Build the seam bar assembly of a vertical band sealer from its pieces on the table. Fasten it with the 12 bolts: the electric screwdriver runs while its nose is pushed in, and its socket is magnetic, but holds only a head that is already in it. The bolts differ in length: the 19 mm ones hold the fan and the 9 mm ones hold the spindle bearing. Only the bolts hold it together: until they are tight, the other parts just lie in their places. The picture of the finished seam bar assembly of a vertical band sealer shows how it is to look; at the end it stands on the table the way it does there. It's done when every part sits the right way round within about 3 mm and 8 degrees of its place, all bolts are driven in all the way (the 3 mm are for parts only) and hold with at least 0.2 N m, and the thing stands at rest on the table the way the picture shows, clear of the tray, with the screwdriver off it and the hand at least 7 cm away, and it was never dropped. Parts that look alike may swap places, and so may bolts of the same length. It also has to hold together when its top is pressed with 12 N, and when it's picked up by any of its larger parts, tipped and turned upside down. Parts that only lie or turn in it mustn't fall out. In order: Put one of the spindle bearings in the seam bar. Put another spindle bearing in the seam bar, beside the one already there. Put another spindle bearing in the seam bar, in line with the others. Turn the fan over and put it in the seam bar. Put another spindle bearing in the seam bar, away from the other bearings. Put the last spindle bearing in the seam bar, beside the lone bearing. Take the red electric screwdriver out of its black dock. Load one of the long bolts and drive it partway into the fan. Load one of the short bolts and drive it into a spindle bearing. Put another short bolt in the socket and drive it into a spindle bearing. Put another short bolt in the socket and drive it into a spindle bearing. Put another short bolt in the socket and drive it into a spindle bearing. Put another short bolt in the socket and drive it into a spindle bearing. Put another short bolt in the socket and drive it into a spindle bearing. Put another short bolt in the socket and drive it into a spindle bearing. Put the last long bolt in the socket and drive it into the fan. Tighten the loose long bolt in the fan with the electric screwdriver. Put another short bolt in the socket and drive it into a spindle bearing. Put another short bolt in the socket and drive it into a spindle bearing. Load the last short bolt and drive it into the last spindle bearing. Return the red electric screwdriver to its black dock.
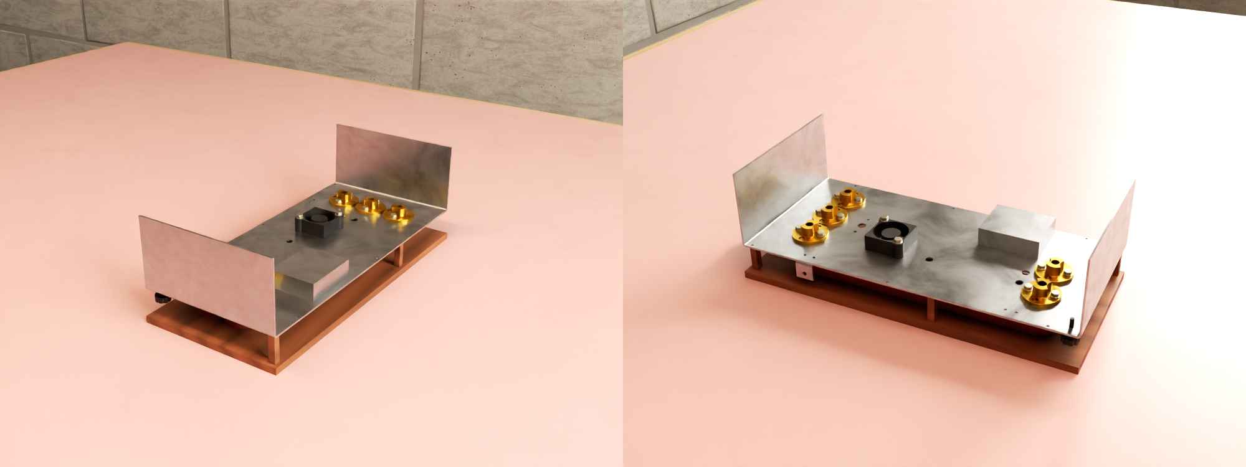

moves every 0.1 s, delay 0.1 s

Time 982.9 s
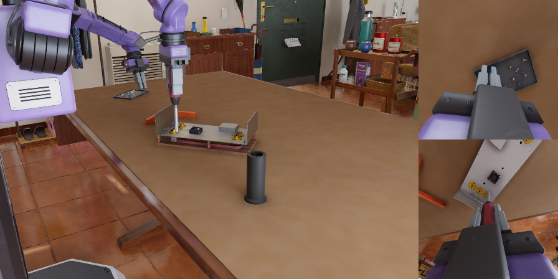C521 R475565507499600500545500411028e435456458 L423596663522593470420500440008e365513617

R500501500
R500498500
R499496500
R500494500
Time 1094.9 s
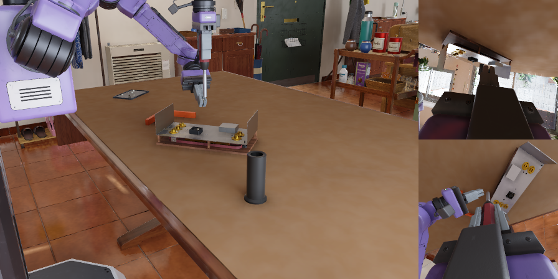C521 R496545534499600500529500404028e446466471 L494582540524558422596500529002e417496578

hold
hold
hold
hold
hold
hold
hold
R500499500
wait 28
R499500502
R498500505
R497501508
R496502511
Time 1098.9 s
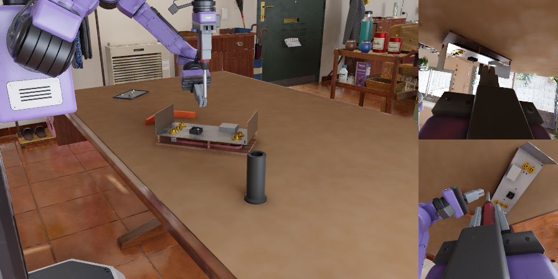C521 R496545535499600500529500404028e447466472 L494582540524558422596500529002e417496578

R496503511
R497504510e505506504
R498503507
R499504503e509503497
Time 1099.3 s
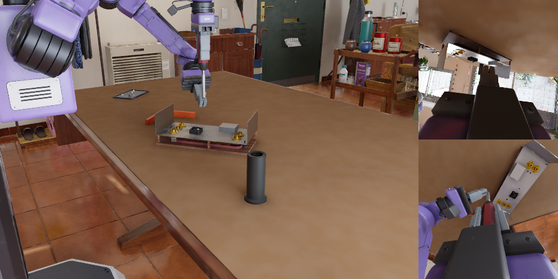C521 R495546539499600500529500404028e447468474 L494582541524558422596500529002e417496578

R500503501
R500502500
R500501499
hold
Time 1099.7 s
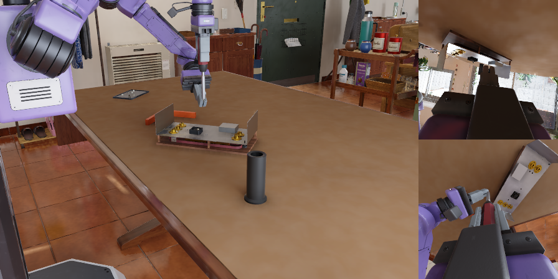C521 R495548539499600500529500404028e449469473 L494582540524558422596500529002e417496577

hold
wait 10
R499499500500498500500
R499499499500494500500
R499499499500489500500
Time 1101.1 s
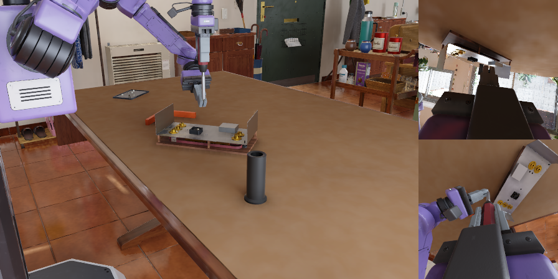C521 R495548539499600500531500405028e449468473 L494582541524558422596500529002e417496577

R500499499500484500500
R500500500500479500500
R500500500500477500500
R499500500500476500500
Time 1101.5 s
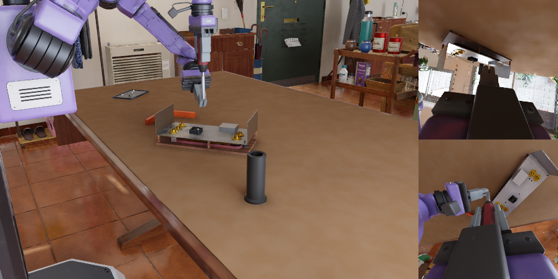C521 R495548539499600500550500413028e451469471 L494582540524558422596500529002e417496577

R499500500500476500500
R499500500500476500500
R500500500500476500500
R500500500500476500500
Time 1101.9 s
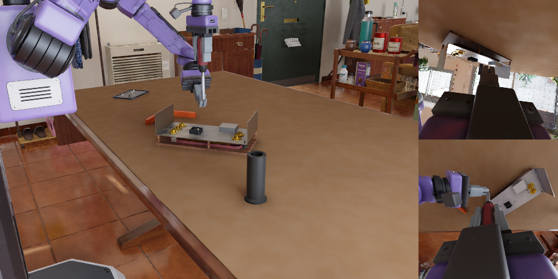C521 R495548539500600500572500430028e454469470 L494582541524558422596500529002e417496577

R500500500500476501500
R500500499500476500500
R500500499500476500500
R500500499500476500500
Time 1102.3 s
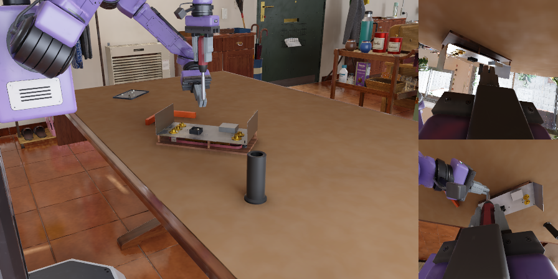C521 R495548539499600500588500452028e456470468 L494582540524558422596500529002e417496577

R500500500500476500500
R500500500500476500500
R500499500500476500500
R500498500500476500500
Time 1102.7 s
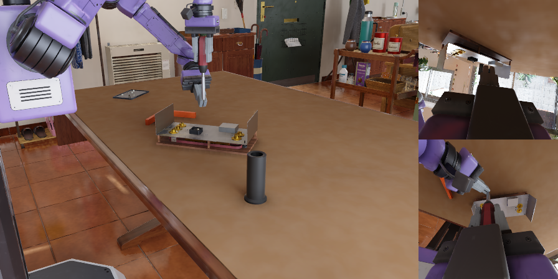C521 R495548539499600500598501478028e459471467 L494582540524558422596500529002e417496577

R499498500500476500500
R499498500500476500500e510505494
R499499500500476500500
R500499500500477500500
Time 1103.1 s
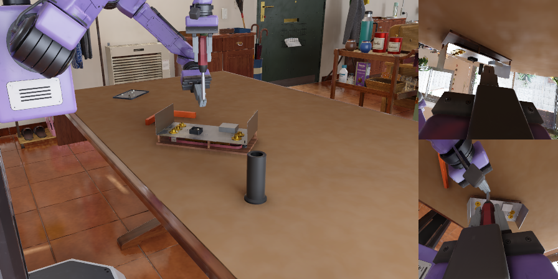C521 R495548539500600500600500505028e462473465 L494582541524558422596500529001e417496578

R500499500500478500500
R500499499500481500500
R499499499500488500500
R499500499500494500500
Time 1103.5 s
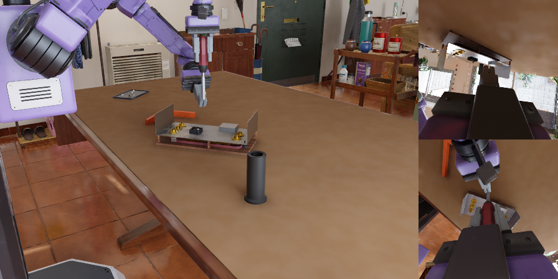C521 R495548539500600500596500527028e464474463 L494582541524558422596500529000e417496577

hold
hold
hold
hold
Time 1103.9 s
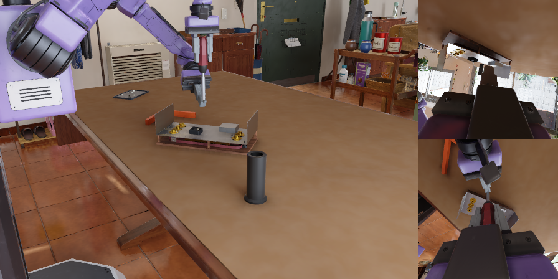C521 R495548539500600500596500529027e464474463 L494582541524558422596500529000e417496577

hold
hold
R499500500
R499499500
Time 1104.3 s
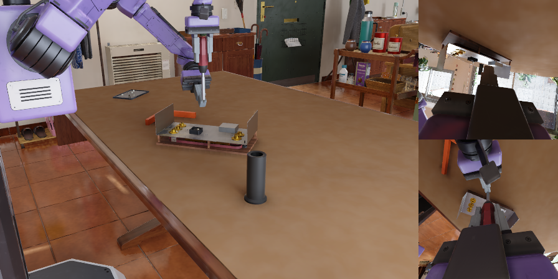C521 R495548539500600499596500529028e464474463 L494582540524558422596500529000e417496577

hold
hold
hold
hold
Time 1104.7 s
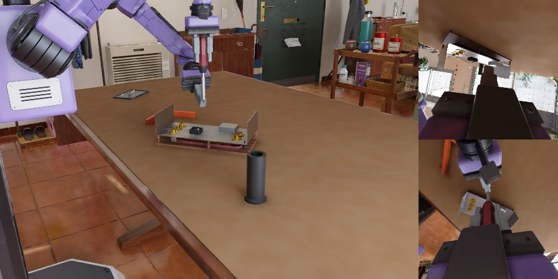C521 R495548539500600499596500529027e464474463 L494582540524558422596500529000e417496578

L500500500500500500514
L500500500500500500510
R500499500
hold
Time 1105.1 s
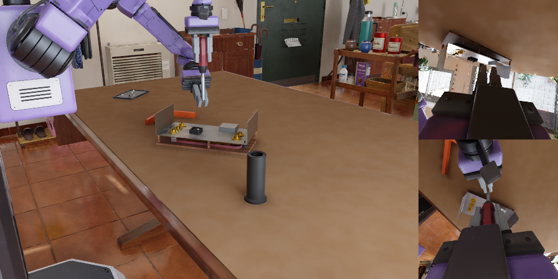C521 R495548539500600499596501528028e464474463 L494582541524558422596500529010e417496578

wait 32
L499499502
L499499504
R500498500 L498499508
R499497500 L497500511
